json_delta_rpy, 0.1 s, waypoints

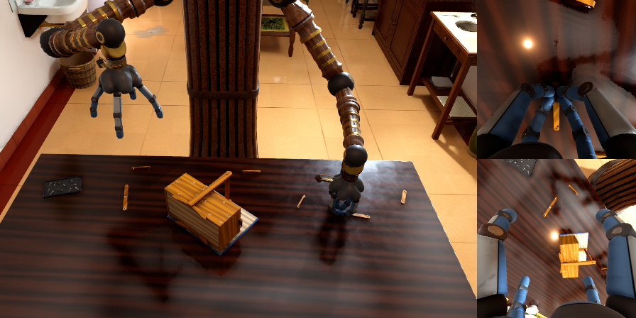R 605 -306 1199, 0 0 -100, 0 100 0, 195, tips 0 -110 179, 109 0 179, 0 109 179, -109 0 179. L 654 482 780, 0 0 -100, -86 -51 0, 11, tips 0 14 177, 15 -3 177, 2 -16 177, -14 3 177. Base. Camera 1720 48 1982, -75 2 -66, 1 100 2

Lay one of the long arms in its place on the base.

{"right": {"position": {"x": 0.8, "y": 2.9, "z": -0.9}, "thumb": {"thumb_x": 0.0, "thumb_y": 3.0, "thumb_z": 0.0}, "index": {"index_x": -3.0, "index_y": 0.0, "index_z": 0.0}, "middle": {"middle_x": 0.0, "middle_y": -3.0, "middle_z": 0.0}, "ring": {"ring_x": 3.0, "ring_y": 0.0, "ring_z": 0.0}}, "left": {"position": {"x": -0.4, "y": 0.1, "z": 1.2}, "rotation": {"roll": 0.3, "pitch": -0.2, "yaw": 0.2}, "grip": 0.00, "thumb": {"thumb_x": 0.0, "thumb_y": -2.0, "thumb_z": -1.0}, "index": {"index_x": -5.4, "index_y": 3.4, "index_z": -3.4}, "middle": {"middle_x": -2.2, "middle_y": 4.5, "middle_z": -2.3}, "ring": {"ring_x": 4.1, "ring_y": -2.5, "ring_z": -2.7}}}
